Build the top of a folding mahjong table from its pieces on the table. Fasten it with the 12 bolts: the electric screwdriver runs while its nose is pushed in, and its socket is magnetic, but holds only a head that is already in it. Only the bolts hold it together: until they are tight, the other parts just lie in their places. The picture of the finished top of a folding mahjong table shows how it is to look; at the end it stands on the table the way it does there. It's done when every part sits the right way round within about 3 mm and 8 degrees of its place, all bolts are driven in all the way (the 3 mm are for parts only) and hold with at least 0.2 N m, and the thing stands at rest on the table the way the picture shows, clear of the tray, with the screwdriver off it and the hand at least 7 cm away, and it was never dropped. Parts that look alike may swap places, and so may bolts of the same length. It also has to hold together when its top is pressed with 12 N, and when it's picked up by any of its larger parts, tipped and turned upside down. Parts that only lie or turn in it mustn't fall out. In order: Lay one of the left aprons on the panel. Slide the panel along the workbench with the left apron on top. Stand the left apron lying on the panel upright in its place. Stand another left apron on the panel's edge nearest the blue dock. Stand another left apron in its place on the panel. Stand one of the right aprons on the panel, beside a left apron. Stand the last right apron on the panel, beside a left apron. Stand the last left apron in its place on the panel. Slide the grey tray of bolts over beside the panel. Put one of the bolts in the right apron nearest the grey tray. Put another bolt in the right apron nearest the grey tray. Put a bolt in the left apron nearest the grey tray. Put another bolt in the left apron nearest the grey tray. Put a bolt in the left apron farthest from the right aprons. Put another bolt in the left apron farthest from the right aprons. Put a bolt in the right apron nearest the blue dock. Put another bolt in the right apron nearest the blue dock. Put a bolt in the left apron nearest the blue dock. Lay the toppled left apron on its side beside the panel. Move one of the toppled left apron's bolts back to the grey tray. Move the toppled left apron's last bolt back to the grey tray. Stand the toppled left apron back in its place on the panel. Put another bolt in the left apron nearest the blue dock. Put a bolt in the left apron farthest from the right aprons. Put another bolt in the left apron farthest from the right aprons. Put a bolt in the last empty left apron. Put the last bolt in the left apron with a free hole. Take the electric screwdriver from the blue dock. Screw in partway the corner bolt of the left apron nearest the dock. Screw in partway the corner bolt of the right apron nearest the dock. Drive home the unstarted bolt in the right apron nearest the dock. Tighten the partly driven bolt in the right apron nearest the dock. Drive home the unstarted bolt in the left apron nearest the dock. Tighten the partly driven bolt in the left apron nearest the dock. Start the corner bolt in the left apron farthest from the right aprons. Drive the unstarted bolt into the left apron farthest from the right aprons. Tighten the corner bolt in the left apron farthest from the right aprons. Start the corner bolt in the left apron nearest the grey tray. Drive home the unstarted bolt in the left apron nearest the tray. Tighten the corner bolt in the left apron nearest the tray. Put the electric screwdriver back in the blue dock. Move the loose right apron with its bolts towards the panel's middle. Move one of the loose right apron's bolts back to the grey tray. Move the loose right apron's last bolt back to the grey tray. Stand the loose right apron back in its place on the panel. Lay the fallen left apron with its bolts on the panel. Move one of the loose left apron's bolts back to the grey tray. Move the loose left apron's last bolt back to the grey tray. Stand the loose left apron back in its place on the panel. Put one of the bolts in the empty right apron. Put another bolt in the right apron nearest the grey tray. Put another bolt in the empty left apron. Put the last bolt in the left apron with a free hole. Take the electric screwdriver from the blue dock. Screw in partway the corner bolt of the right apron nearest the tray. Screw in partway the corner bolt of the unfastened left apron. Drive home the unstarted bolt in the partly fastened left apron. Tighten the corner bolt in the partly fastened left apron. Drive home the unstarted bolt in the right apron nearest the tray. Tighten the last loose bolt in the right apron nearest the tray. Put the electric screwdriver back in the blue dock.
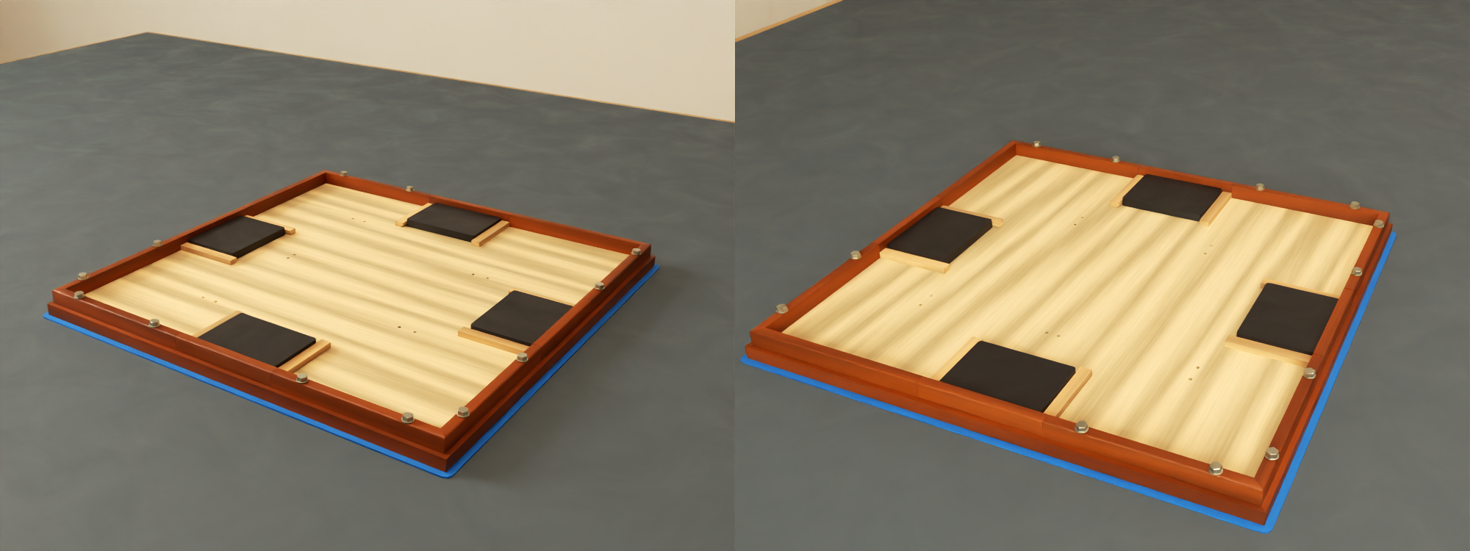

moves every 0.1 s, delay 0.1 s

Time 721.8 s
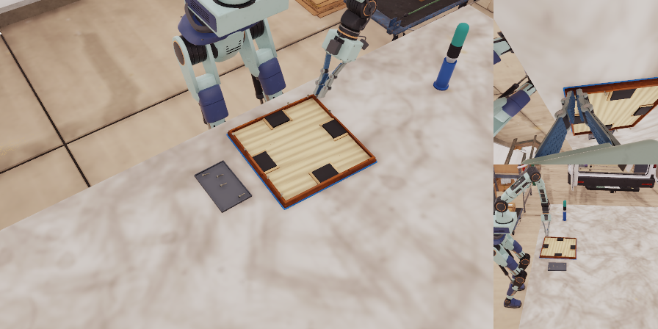C551 R555766536465588469567500426006e540626550

R500503499
hold
hold
hold
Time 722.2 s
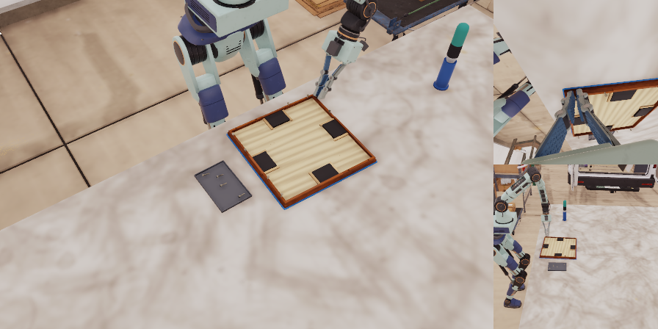C551 R555767536465588469567500426006e540627550

hold
hold
hold
hold
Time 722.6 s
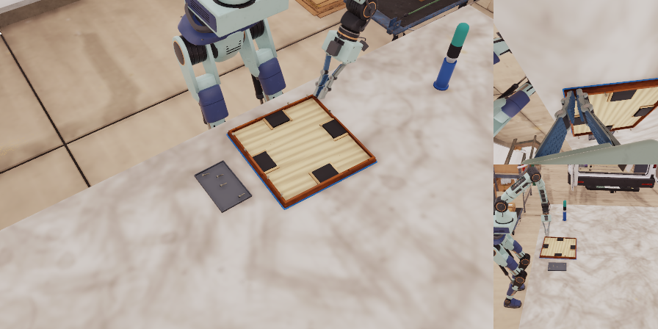C551 R555767536465588469567500426006e540627550

R500500500499500500514
R500500500499500500504
hold
hold
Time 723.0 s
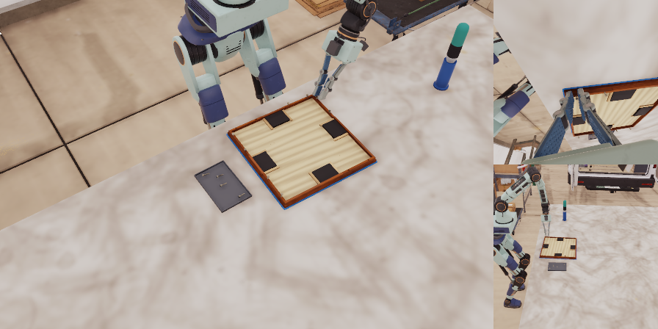C551 R555767536465588468567500426011e541627551

hold
hold
hold
hold
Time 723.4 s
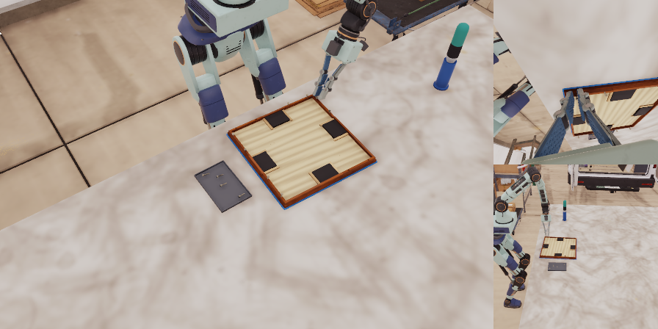C551 R555767536465588468567500426010e541627551

hold
hold
hold
hold
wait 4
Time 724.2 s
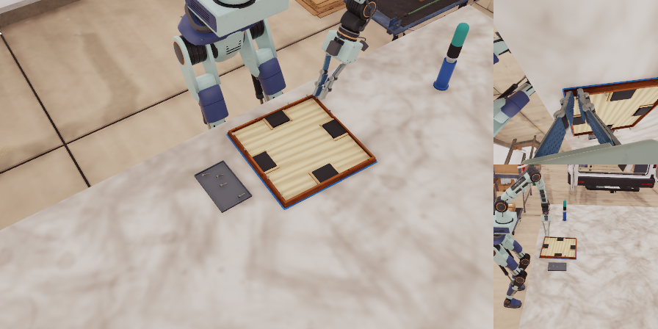C551 R555767536465588468567500426010e541627551

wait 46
R500499500
R500497500
R499492499501501500500
R498487498501501499500
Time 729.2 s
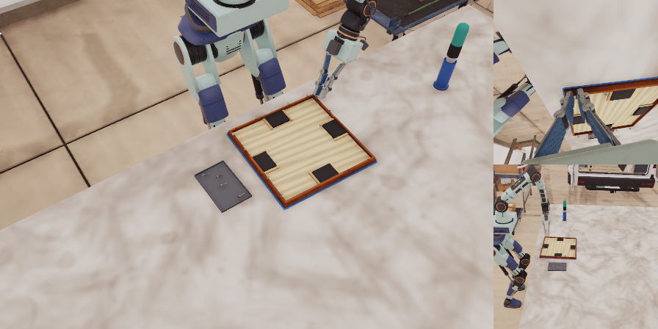C551 R555766536465588468567500426010e540626551

R493484493503500496500
R487483487506501493505
R480484478509502490500
R474487471511502487500e440479487
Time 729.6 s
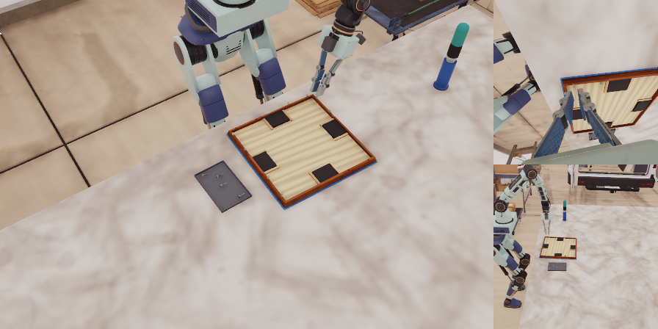C551 R550758530473593476566500425015e525616550

R470490468513502485500
R469493467514502484500
R469496466514503484500e439499486
R468499466513503484500e443507485
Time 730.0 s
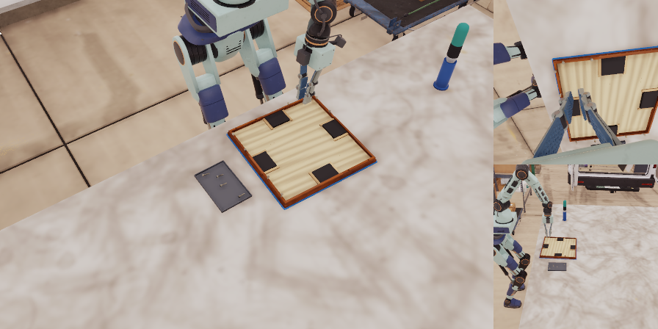C551 R537755516496600497563500422015e497612543

R471502468511502485504e443515481
R474505472510501486500
R480505479508501489500
R487504487505501493500
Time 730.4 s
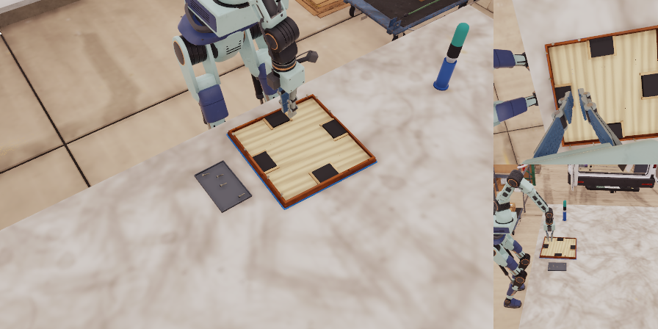C551 R527756504516598512561500420015e474621535

R494503494502500497504
R498502498501500499504
R499501500500500500497
hold
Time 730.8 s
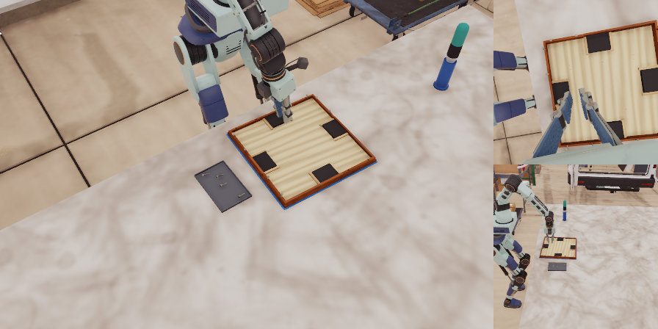C551 R525757502519597514560500420019e470623533

hold
hold
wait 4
B500498500
B500493500
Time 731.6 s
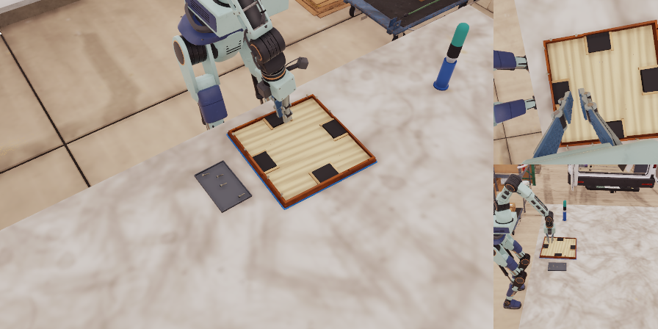C551 R525757502519597514560500420017e470623533

B500485500
B500477500
B500472500
B500470500
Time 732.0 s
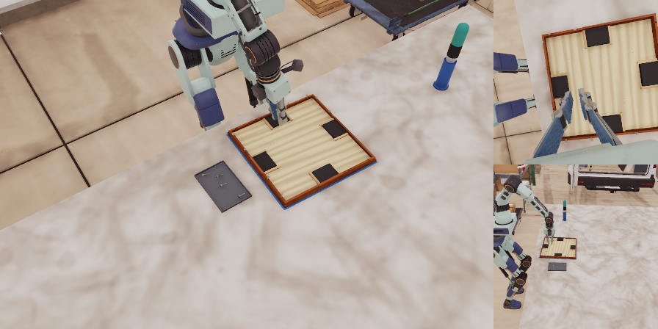C551 R519757498519597514560500420017e463623528

B500471500
B500476500
B500483500
B500491500
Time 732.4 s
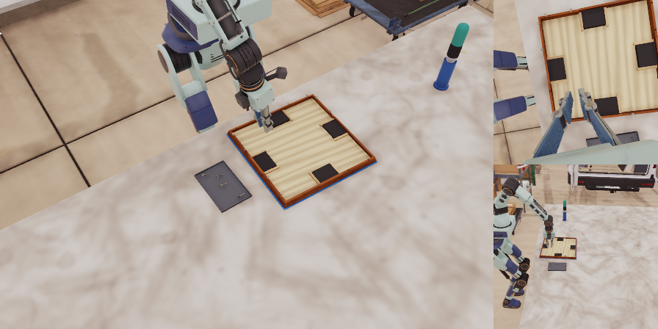C551 R509757492519597514560500420017e454623522

hold
hold
hold
hold
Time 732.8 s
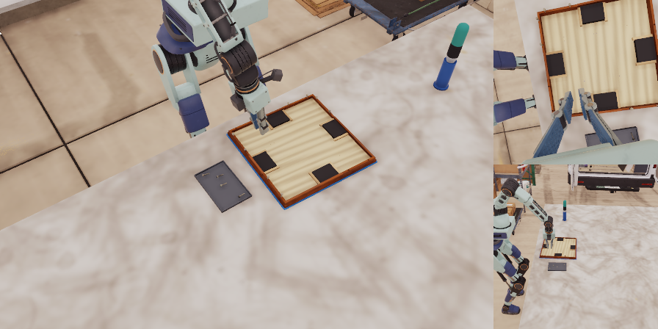C551 R508757491519597514560500420017e453623522

hold
hold
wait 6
R499500499501500499500
R495499495502500498500
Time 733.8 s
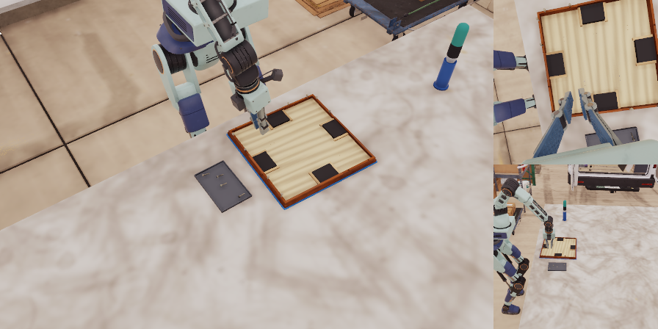C551 R508757491519597514561500420017e453623522

R489497488504501495505
R482497480507502490500
R475498473510502486500
R470501467512502483500e449552488
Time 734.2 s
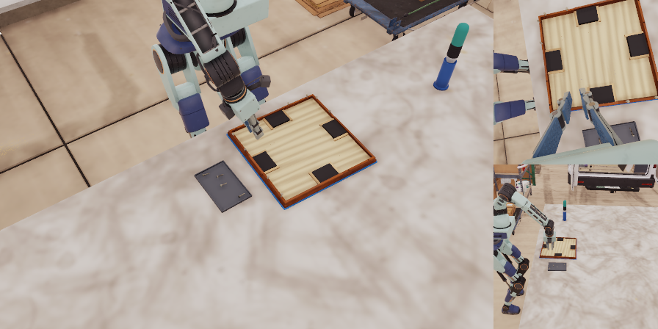C551 R502756485529593522559500419022e444628520

R468504463512503481500
R467508463512503481500
R468511465512503482500
R471514468511502483504
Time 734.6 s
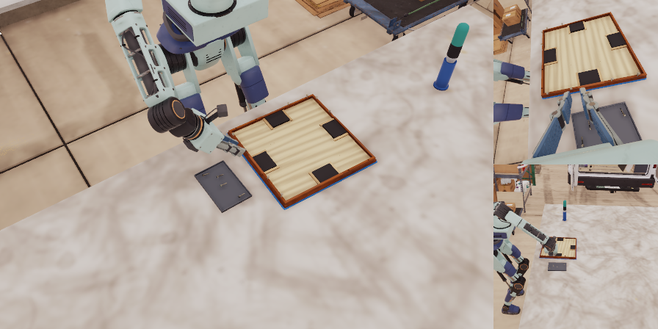C551 R489758469554576536556500417022e426653514

R474517472509502485500
R481519479507502489500
R488518486505501493500
R495513494
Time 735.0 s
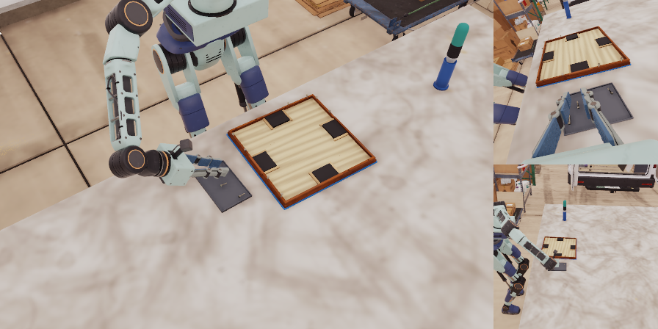C551 R478765457569558543553500415026e429686506

R499509498
hold
R501502500500500500503
R501500500500500500503
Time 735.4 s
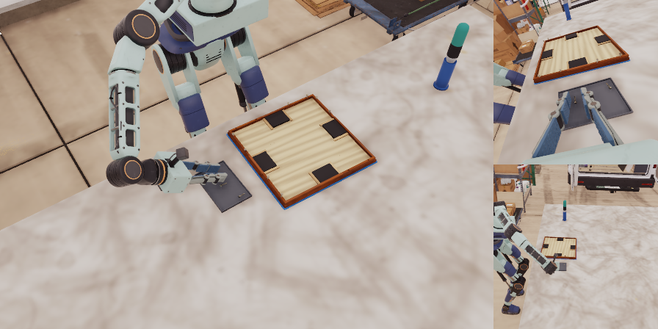C551 R478768457569557544554500416026e431689506

R500500500500500500503
R500500500500500500495
R500500500
hold
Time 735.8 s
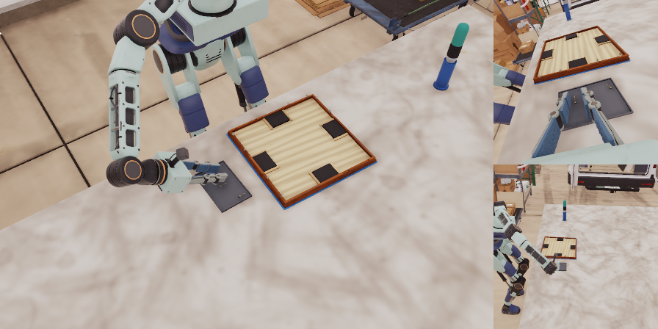C551 R478768457569557544554499416023e431689506

hold
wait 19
R500500500500500500493
R499502501
R498504503500500500489
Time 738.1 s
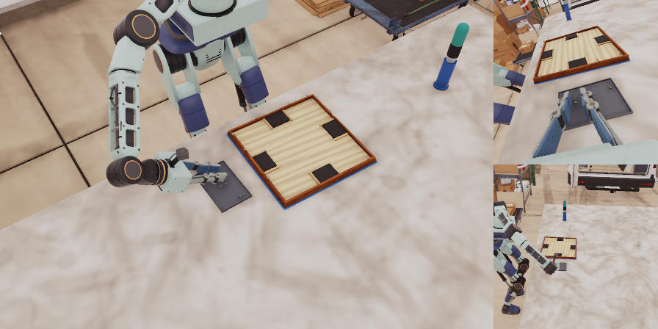C551 R478768457569557544554499416016e431689506

R498506503
R498507502500499500500
R499506501
hold
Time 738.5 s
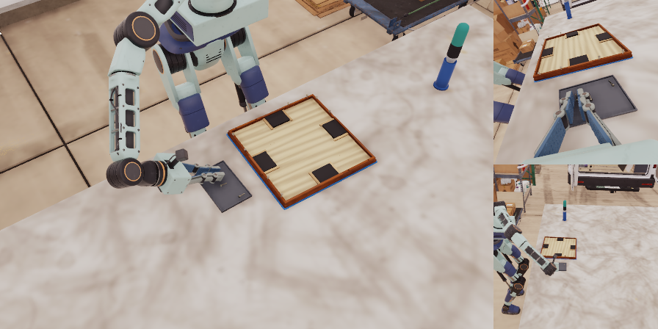C551 R477770458569557544554500416011e431691506

hold
R500501500
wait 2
R500501500500500501495
R500501500500500501495
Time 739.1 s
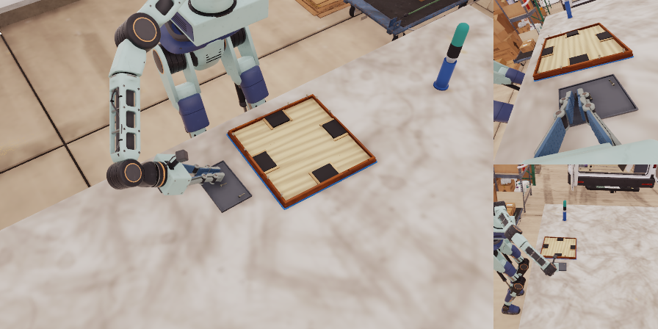C551 R477771458569557544554499416011e431691506

R500500500500500500500
hold
hold
hold
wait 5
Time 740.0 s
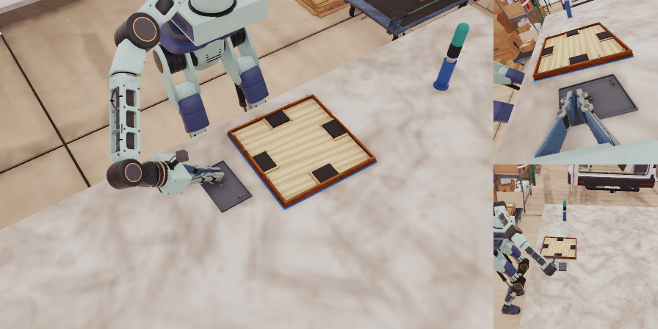C551 R477771458569557544554500416007e431691506

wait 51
R500499500e496501502
R500497500
R501492500
R503487499499499501500
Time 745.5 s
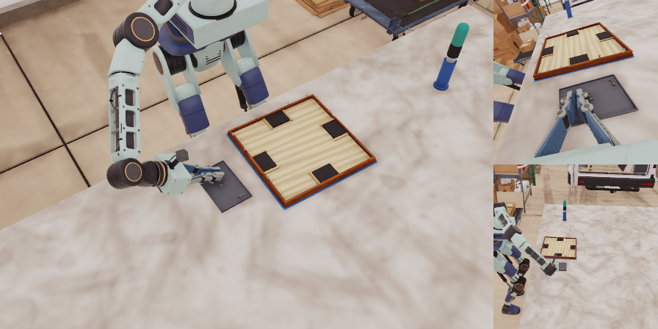C551 R477770458569557544554500416007e430691506

R509485498497495504500
R518483496495489507500
R530484494491482511500
R539487492487476514500
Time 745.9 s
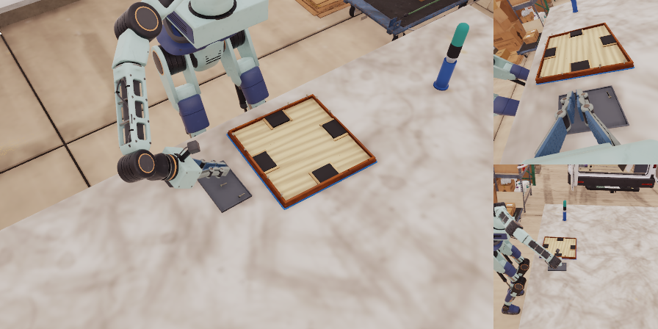C551 R485762457555568549567499426007e437680503

R545489492483473515500
R547491493481472514500e545461492
R548492495479472512500
R549494497477472510500
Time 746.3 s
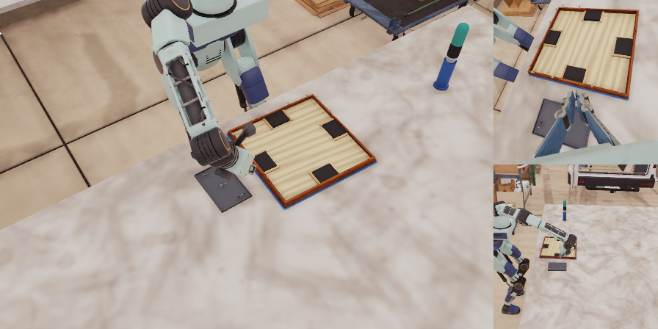C551 R505758454519589542592499460007e458664499

R550496501477472507500
R551494502476472504500e529464511
R550496504476472502500
R550496506477473499500
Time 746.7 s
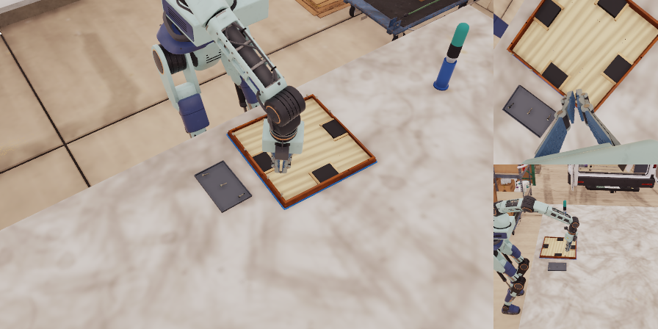C551 R527757455500599511600500502007e472648503

R550497509477473497500e518470514
R550499511478473494500
R550501513480474492500
R549502513481475491500
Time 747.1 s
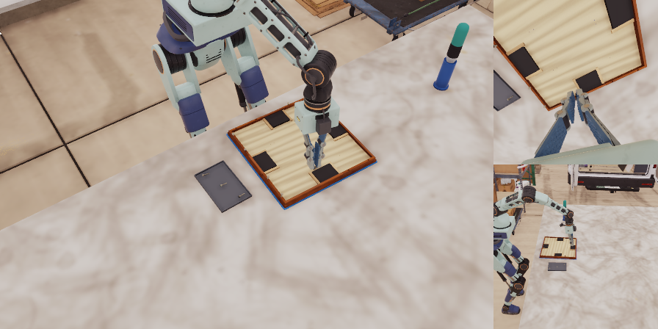C551 R549756459509598480591500541007e480637509

R545505513483477490500e521486513
R537509512487482491500
R525513510492487493500
R513514506496493496500e514502501
